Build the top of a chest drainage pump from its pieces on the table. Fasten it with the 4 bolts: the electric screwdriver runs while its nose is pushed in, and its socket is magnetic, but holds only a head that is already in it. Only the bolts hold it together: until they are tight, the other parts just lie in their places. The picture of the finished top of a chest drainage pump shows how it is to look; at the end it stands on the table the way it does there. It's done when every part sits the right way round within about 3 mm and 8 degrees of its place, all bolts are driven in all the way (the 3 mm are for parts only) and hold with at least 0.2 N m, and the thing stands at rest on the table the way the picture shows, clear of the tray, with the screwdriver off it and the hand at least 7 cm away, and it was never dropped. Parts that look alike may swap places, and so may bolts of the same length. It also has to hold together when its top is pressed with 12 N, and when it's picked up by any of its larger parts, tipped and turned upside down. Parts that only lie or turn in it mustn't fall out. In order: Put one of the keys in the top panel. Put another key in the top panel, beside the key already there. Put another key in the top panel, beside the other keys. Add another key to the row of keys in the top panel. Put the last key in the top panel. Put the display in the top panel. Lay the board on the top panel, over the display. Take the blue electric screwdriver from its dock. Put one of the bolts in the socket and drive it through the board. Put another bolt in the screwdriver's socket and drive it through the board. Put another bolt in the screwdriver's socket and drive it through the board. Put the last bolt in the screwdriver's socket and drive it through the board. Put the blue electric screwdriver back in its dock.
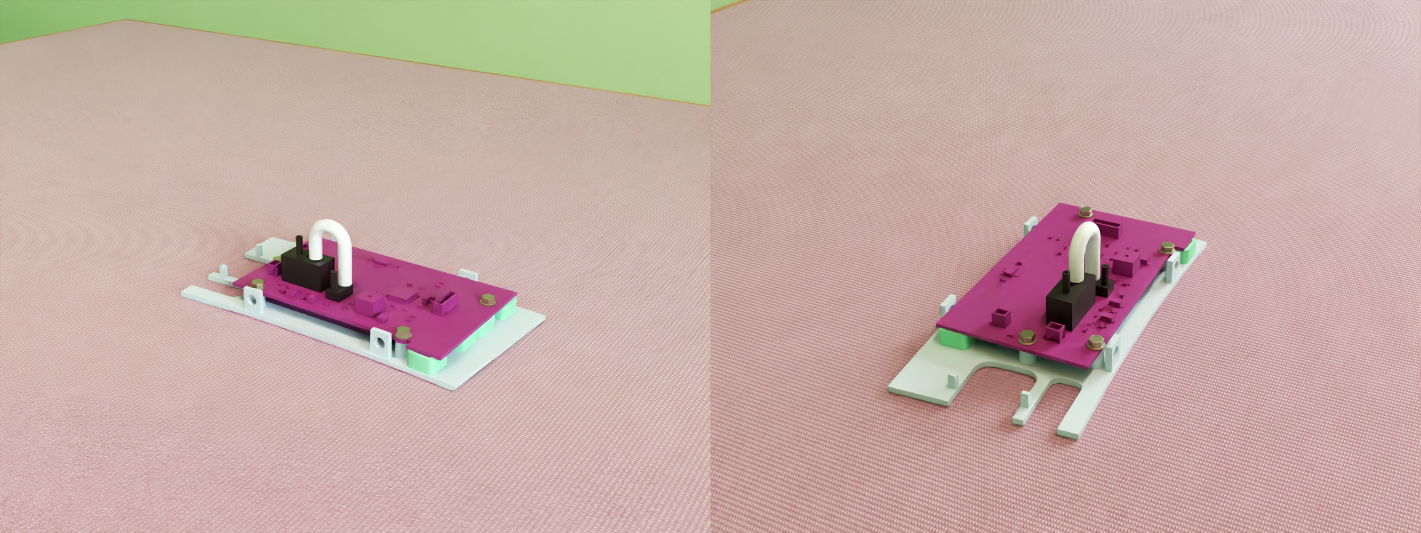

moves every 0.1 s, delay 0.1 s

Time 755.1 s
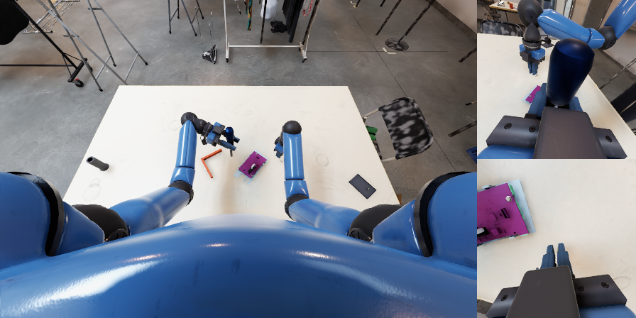C563 R557697353500600499568501574009e556648274 L499658346589533468466500406035e448644285 E500563

R506518495500502500500
R504516496
R501512498501501500500
R500508499
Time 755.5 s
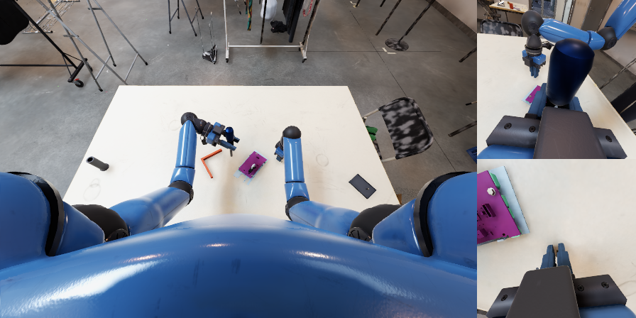C563 R559705351500600499570501572009e556649272 L499658346589533468466500406035e447644285 E500563

R500504500500500500500
R500502500
hold
hold
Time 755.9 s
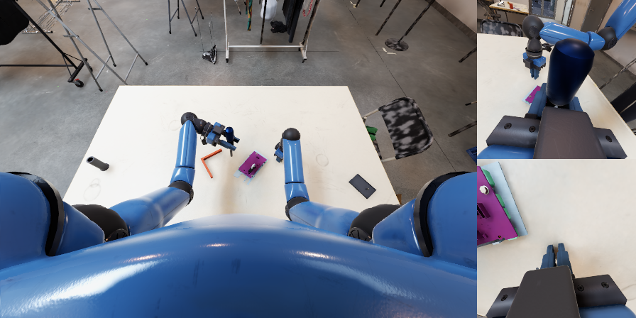C563 R559706352500600500570500571009e557649272 L499658346589533468466500406035e448644285 E500563

R500502500500500500497
hold
hold
R500502500500500500504
R500502500500500500504
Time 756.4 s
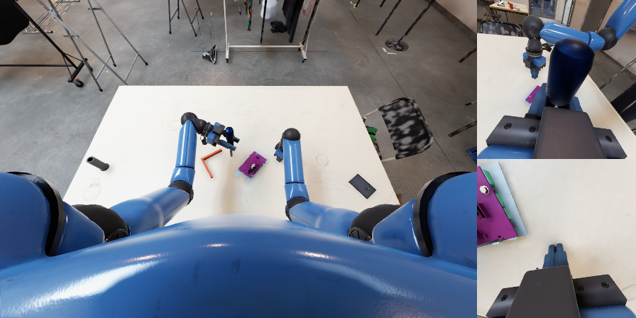C563 R559706352500600500570500571003e557649272 L499658346589533468466500406035e448644285 E500563

hold
hold
hold
hold
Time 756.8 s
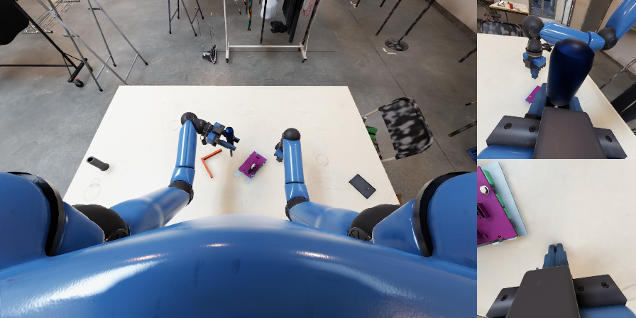C563 R559706352500600500570500571003e557649272 L499658346589533468466500406035e448644285 E500563

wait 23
R500500500 L502497502500499500500
R500497500 L504493507500498500500
R499491501500499499500 L509485515500496501500
R496485501501497497500 L514476524500493501500
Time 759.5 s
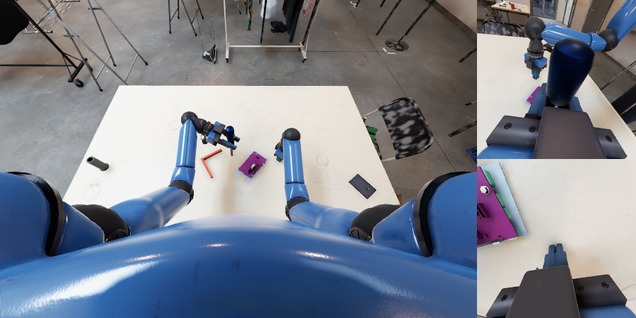C563 R559705351500600500570500571003e556649272 L501656348590533470469499405035e448643287 E500563

R491484502503493493500 L517471530501492500500
R485487503504488488500 L518472532500492500500
R480490504505483484500 L516478528500492500500
R477492506506480482500 L510490519500495499500
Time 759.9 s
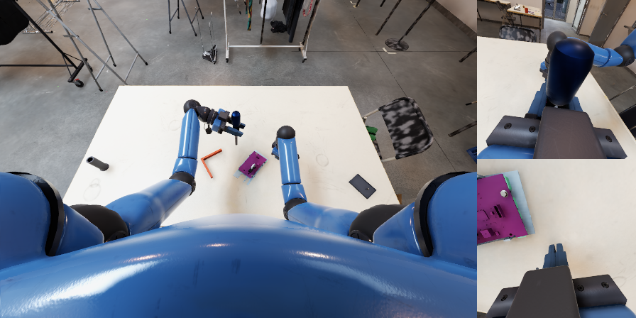C563 R554699353514599505558488580003e553649270 L508644362592534481480499402035e450638295 E500563

R475493507507478481500 L505500509500497499500
R474493507507478480500 L502504502
R475493507507478481500 L500503499
R477493506507477481500
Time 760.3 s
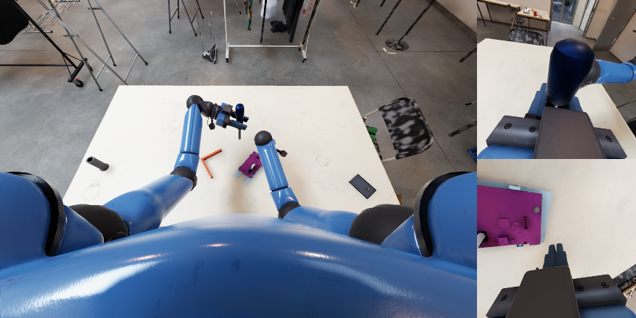C563 R543696356537590524521466592003e548650266 L510644365593533484484500401035e451638295 E500563

R478493506506476481500
R476493507506476481500
R475493508506477481500
R476493508506477482500
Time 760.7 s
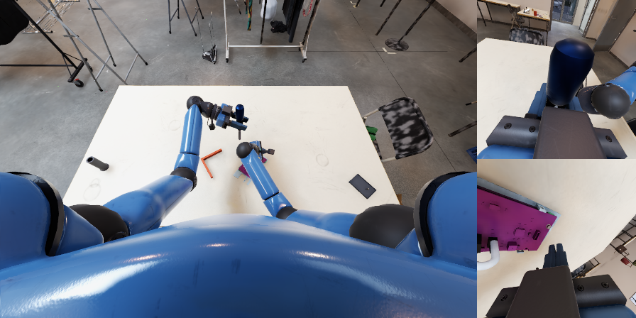C563 R533693359548573548476458588003e546651262 L510645365593533484484500401035e451638296 E500563

R476492507505476482500
R476492506505477481500
R475492506506477481500
R474491505506476481500
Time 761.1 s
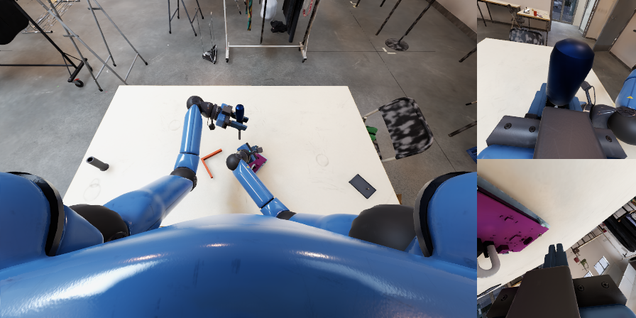C563 R522690362546554571436465568003e546651258 L510645365593533484484500401035e451638296 E500563

R474492505506476481500
R475493504506477481500
R476493504506478482500
R477494504506479483500
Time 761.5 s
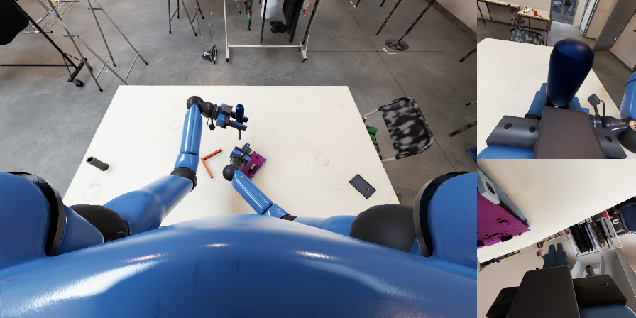C563 R510686365530536589409484537003e547652255 L510645365593533484484500401035e451638296 E500563

R481496503506483486500
R486497502504488491500
R492497502502493495500
R497498501
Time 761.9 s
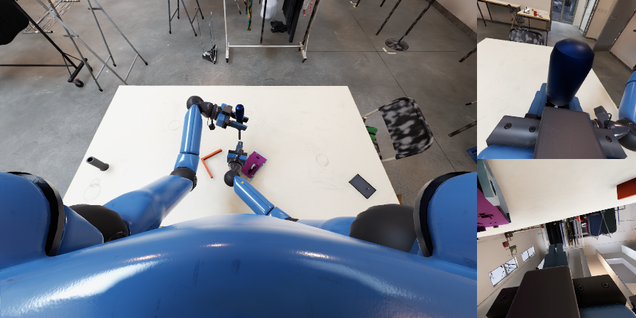C563 R503685366514525596401499515003e549652254 L510645365593533484484500401035e451638296 E500563

hold
R500499499500500500500
hold
hold
R500500500
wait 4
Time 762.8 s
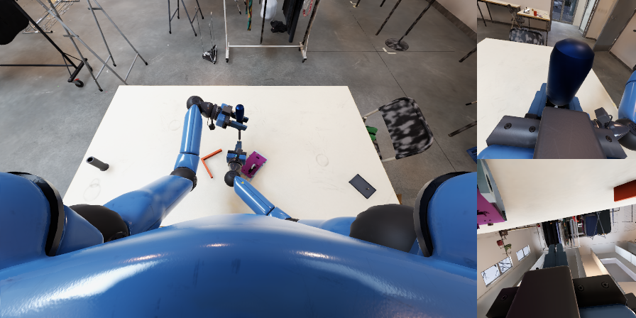C563 R502685366513524596401500514003e549652254 L510645365593533484484500401035e451638296 E500563

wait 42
L500501499
L500505499
L500507499
L501506500
L501505501
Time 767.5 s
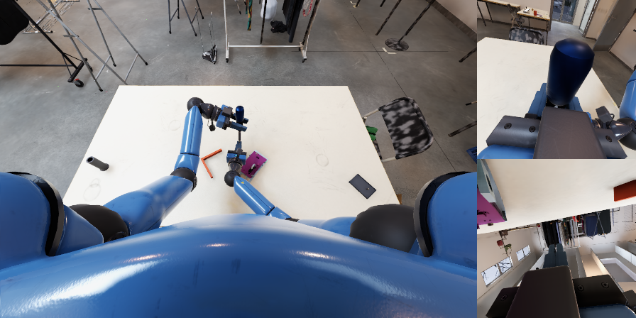C563 R502685366513524596401500514003e549652254 L510647365593533484484500401035e451638295 E500563

L500503501
L498501500
L497500499
L497499497
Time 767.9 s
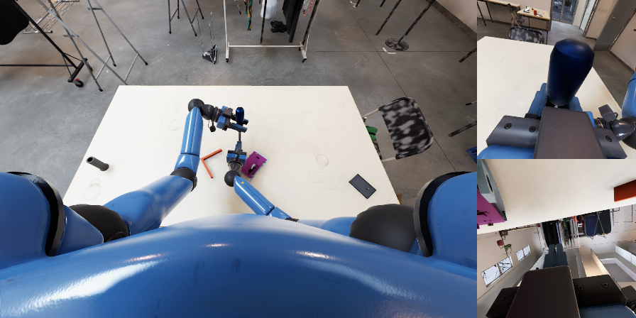C563 R502685366513525596401500514003e549652254 L510649366593533484484500401035e451638295 E500563

R500498499 L499499496
L501499497
L503499498
L503499500
